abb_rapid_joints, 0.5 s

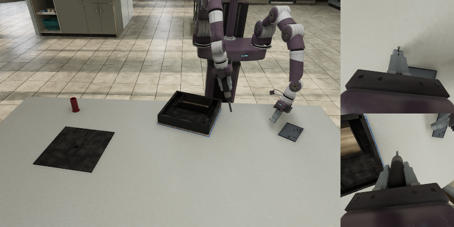R joints -8 8 59 74 29 36 5, 456 -72 241, 8 30 -95, 34 89 31, 35. L joints 14 47 51 58 46 30 -16, 486 214 57, 12 -34 -93, -62 71 -34, 2. Torso joints 788. Base. Camera 1650 -311 877, -82 -4 -56, -6 100 0
T_ROB_R: MoveAbsJ [-7.5,7.5,58.8,74.0,28.8,36.1,5.0], vmax, fine, tool0;
T_ROB_R: g_MoveTo 34.8;
T_ROB_L: MoveAbsJ [14.2,47.5,51.0,57.8,46.1,30.0,-15.8], vmax, fine, tool0;
T_ROB_L: g_MoveTo 1.8;
Set_torso [788.2];
Set_base [0.0,0.0,0.0];

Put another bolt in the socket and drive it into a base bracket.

T_ROB_R: MoveAbsJ [-9.6,4.0,62.9,75.2,44.2,35.5,2.1], vmax, fine, tool0;
T_ROB_R: g_MoveTo 24.9;
T_ROB_L: MoveAbsJ [13.1,44.8,56.2,59.2,64.6,34.9,-11.7], vmax, fine, tool0;
T_ROB_L: g_MoveTo 0.5;
Set_base [-0.1,0.1,0.0];
